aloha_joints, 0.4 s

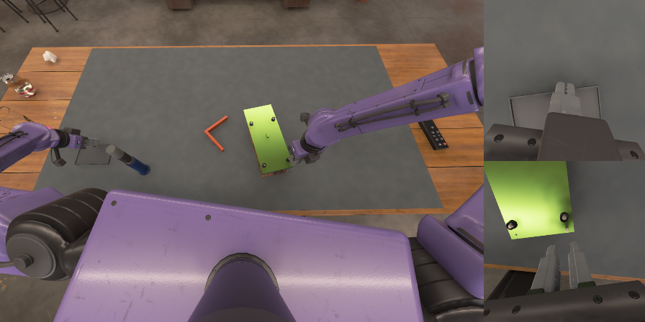R joints 136 19 24 129 -56 -35 -127, 359 -149 151, -3 5 -100, 41 -91 -6, 17. L joints 125 94 14 64 -34 -44 -50, 368 699 38, 40 -6 -91, -14 -99 1, 2. Torso joints 801. Base. Camera 105 9 730, 36 5 -93, 14 -99 0
[2.183, 1.645, 0.248, 1.122, -0.588, -0.764, -0.875, 0.02, 2.367, 0.339, 0.427, 2.256, -0.976, -0.619, -2.216, 0.19, 0.801, 0.000, 0.000, 0.000]

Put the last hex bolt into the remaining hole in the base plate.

[2.042, 1.652, 0.614, 1.373, -1.150, -0.888, 0.006, 0.00, 2.343, 0.548, 0.467, 2.241, -0.647, -0.593, -2.087, 0.15, 0.800, 0.000, 0.000, 0.000]
